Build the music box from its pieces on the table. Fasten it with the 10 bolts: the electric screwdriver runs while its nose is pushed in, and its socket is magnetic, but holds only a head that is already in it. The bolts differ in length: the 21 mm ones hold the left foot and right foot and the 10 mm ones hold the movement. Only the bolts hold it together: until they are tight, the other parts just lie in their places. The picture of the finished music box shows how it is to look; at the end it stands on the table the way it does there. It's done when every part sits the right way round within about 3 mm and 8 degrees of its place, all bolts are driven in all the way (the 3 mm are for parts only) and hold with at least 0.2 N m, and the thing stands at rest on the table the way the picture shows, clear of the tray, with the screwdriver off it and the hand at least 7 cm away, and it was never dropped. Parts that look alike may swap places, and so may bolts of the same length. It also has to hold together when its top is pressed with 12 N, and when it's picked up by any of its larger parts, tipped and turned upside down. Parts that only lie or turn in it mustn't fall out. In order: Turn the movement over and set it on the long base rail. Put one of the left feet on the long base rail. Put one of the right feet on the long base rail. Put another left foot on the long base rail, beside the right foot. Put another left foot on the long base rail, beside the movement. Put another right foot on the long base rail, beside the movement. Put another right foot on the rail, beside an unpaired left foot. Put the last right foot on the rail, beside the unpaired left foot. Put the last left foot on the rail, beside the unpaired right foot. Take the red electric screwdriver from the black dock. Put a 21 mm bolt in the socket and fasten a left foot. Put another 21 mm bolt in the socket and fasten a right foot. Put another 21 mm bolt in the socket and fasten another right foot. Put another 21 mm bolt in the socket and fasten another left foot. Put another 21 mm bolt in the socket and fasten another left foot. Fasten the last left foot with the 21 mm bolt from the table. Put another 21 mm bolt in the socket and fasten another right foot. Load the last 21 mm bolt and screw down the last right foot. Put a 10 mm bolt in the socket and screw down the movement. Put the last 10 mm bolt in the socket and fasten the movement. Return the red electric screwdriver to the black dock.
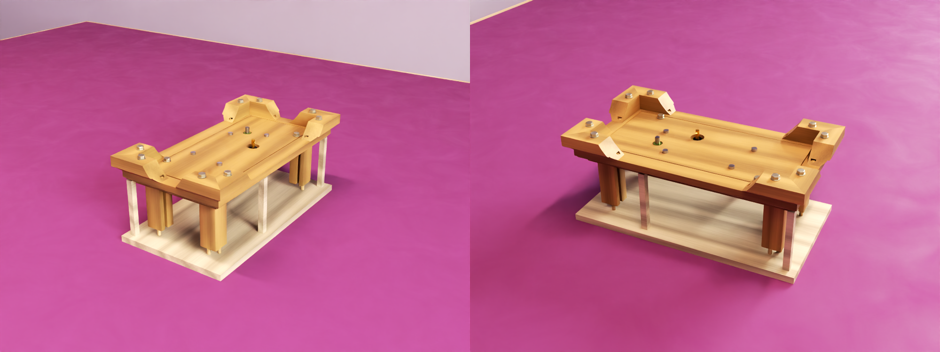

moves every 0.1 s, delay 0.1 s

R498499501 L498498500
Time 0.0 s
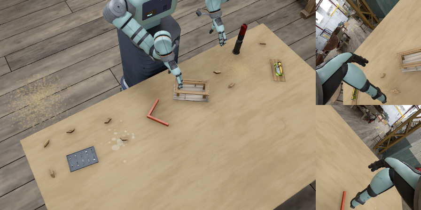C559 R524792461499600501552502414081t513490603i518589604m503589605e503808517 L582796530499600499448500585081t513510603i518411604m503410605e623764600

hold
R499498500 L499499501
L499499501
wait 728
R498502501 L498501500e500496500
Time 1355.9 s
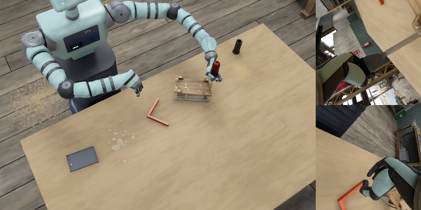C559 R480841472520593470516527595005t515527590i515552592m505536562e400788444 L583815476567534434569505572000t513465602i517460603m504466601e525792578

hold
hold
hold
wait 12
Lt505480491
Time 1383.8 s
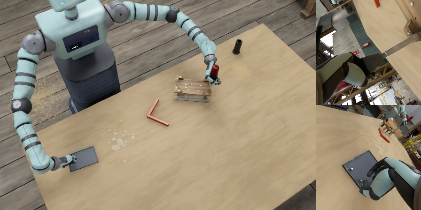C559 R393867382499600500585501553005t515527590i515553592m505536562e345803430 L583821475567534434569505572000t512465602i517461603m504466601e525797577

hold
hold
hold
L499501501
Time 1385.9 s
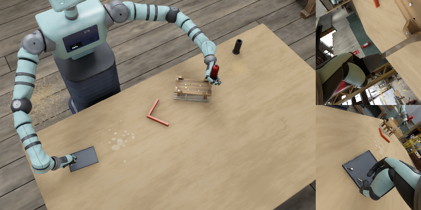C559 R393867382499600500585501553005t515527590i515553592m505536562e345803430 L583822475567534434569505573000t512464602i517461603m504466601e524797577

L498501500
hold
hold
hold
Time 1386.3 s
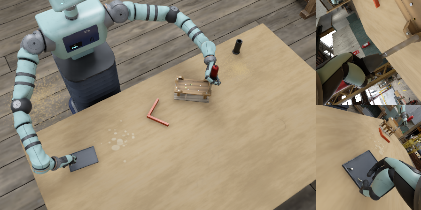C559 R393867382499600500585501553005t515527590i515553592m505536562e345803430 L583822475567534434569505572000t512464602i517461603m504466601e524797576

hold
hold
hold
hold
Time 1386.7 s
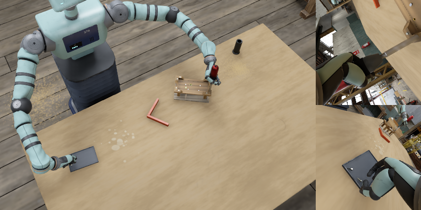C559 R393867382499600500585501553005t515527590i515553592m505536562e345803430 L583822475567534434569505572000t512464602i517461603m504466601e524797576

hold
hold
hold
hold
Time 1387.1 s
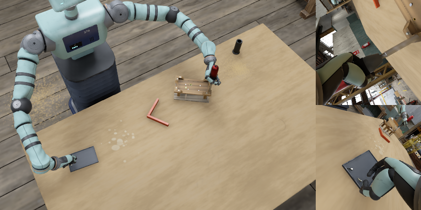C559 R393867382499600500585501553005t515527590i515553592m505536562e345803430 L583822475567534434569505572000t512464602i517461603m504466601e524797576

L500500501
L500498501
L498496501500500498500
L492496502499500493500
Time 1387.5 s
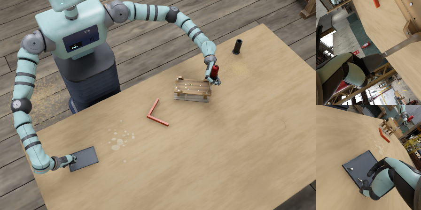C559 R393867382499600500585501553005t515527590i515553592m505536562e345803430 L583822475567534434569505572000t512464602i517461603m504466601e525797576

L486497504497500488500
L483497505497500486500
L483498505497500486500
L483499503497500486500
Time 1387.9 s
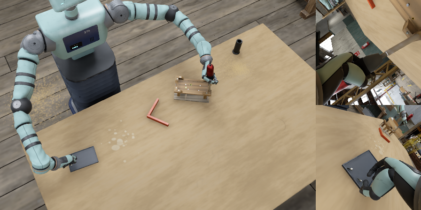C559 R393867382499600500585501553005t515527590i515553592m505536562e345803430 L579820476571522433569496572000t512465602i517461603m504466601e523799582

L483500503497500486500
L483501503497501485500
L485501503497500487500
L491498503498500492500
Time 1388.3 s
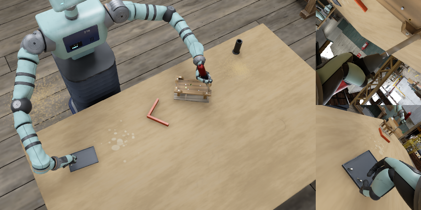C559 R393867382499600500585501553005t515527590i515553592m505536562e345803430 L571820477573504432567484572000t512464602i517461603m504466601e519807587

L496495502
L497494501
L496493502
L495493503
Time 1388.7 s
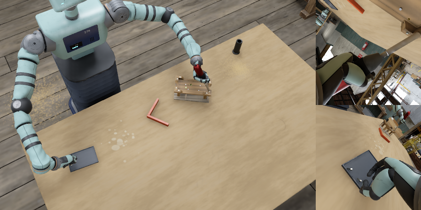C559 R393867382498600500585502553005t515527590i515552592m505536562e345803430 L569820478573497432566481573000t512464602i517461603m504466601e517809589

L495494503
hold
hold
hold
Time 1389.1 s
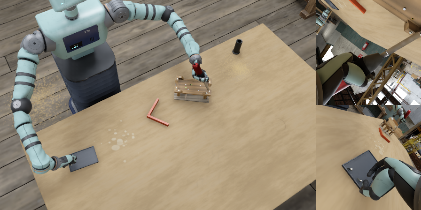C559 R393867382499600500585501553005t515527590i515553592m505536562e345803430 L568818479573497432566481573000t512464602i517461603m504466601e517808590

L499497501
Lt507480491
hold
hold
hold
Lt507479490
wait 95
R498499503500504500500
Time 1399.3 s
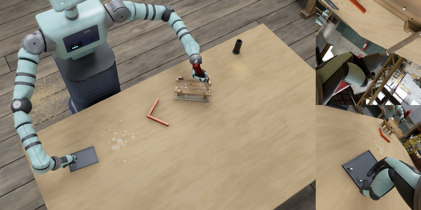C559 R393867382499600500585501553005t515527590i515553592m505536562e345803430 L568818479573497432566481572000t512465602i517461603m504466601e517808590

R497500506500509500500
R495501509500514500500
R495502511500517500500 Lt506479490
R494502512500518500500
